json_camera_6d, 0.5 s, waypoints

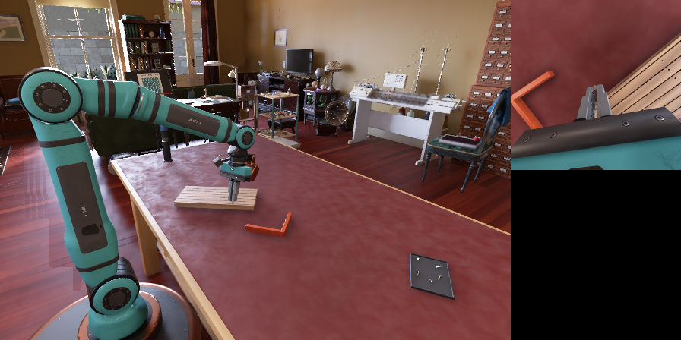R -82 100 1084, -13 97 18, -81 -21 54, 6. Base. Camera 578, 0 -92 -38
{"arm": {"position": [-0.082, 0.100, 1.084], "rotation": [-0.565, 0.077, -0.821, -0.814, -0.212, 0.540], "gripper": 0.006}, "base": [0.000, 0.000, 0.000]}

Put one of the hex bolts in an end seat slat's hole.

{"arm": {"position": [-0.186, 0.077, 1.139], "rotation": [-0.529, -0.133, -0.838, -0.807, -0.228, 0.545], "gripper": 0.005}, "base": [0.000, 0.000, 0.000]}
